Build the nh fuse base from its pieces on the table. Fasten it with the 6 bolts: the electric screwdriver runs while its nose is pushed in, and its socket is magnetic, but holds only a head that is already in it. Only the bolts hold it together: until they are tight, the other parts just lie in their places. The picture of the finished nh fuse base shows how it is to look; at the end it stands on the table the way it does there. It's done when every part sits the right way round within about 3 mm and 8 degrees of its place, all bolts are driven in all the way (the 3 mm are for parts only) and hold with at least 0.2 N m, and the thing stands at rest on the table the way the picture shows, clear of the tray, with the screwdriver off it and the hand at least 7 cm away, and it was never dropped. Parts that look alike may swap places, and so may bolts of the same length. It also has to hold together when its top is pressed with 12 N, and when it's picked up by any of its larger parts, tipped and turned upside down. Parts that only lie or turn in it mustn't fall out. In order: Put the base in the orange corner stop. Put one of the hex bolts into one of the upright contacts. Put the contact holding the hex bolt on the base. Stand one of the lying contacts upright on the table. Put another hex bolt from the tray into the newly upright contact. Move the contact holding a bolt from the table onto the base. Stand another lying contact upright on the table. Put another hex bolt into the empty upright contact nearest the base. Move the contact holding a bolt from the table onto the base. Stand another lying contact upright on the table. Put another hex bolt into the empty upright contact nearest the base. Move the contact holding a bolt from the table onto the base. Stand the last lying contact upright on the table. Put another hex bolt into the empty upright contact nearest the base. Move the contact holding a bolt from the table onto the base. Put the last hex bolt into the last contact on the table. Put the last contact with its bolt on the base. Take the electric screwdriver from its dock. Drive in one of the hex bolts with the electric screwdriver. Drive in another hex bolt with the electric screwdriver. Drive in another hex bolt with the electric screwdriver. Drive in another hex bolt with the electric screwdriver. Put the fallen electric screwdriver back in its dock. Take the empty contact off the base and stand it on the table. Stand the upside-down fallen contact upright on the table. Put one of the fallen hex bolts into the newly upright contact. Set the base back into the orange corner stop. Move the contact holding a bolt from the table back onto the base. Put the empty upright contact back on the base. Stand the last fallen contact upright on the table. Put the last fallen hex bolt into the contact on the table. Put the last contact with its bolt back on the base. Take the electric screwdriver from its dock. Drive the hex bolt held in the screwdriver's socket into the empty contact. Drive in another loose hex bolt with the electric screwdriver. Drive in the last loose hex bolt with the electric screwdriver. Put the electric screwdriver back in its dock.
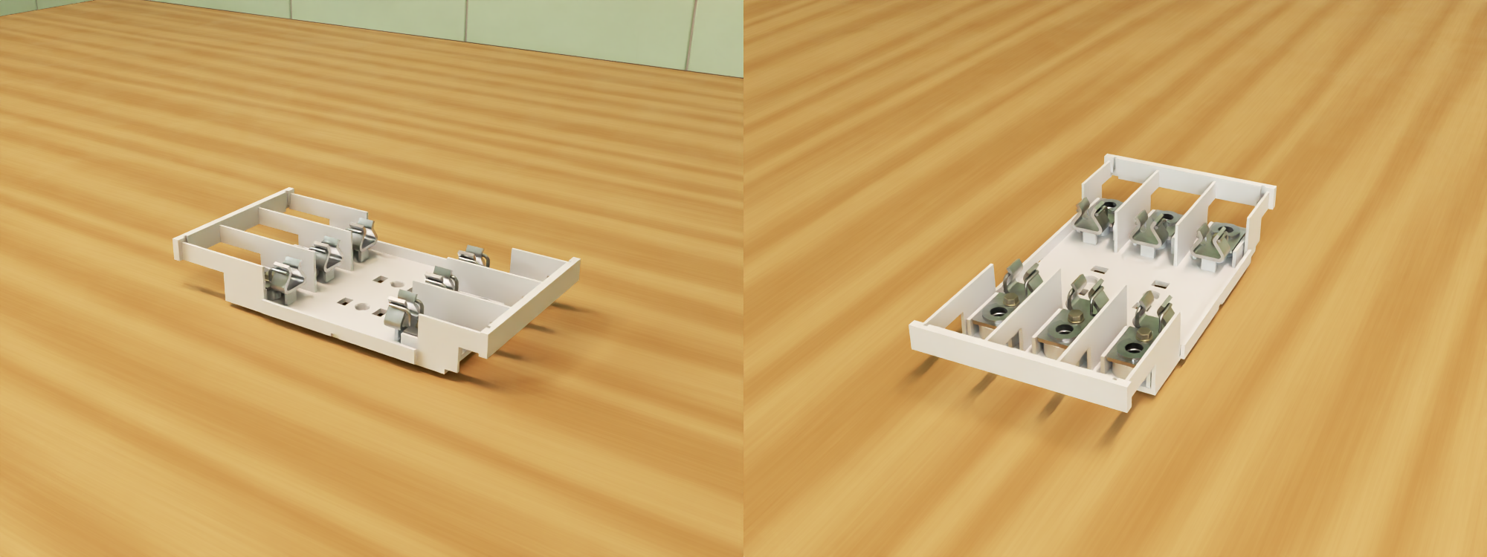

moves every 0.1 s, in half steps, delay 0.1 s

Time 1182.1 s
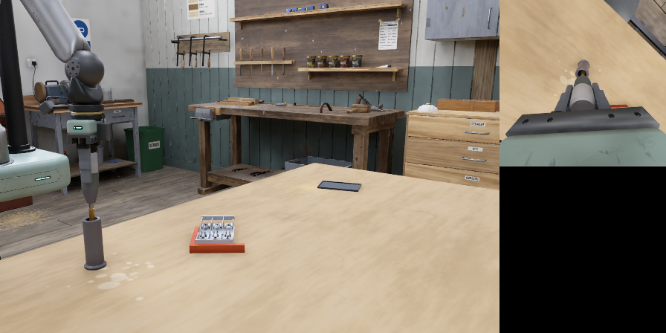C513 R415557481500600494497506600036e358432509

R502444502
R500444502
R498450502504500500500
R500460504508500498500
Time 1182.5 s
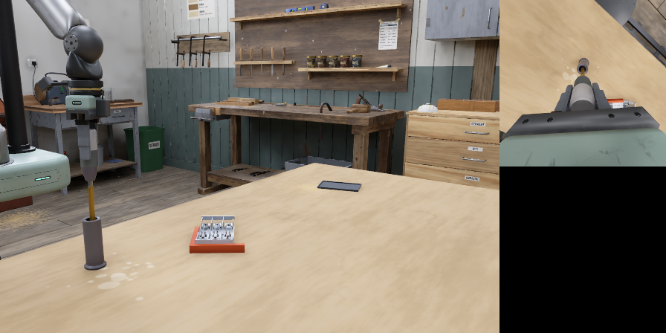C513 R415545482500600494497506600036e351429513

R502470504508500498500
R500480504
R500486502502500500500
hold
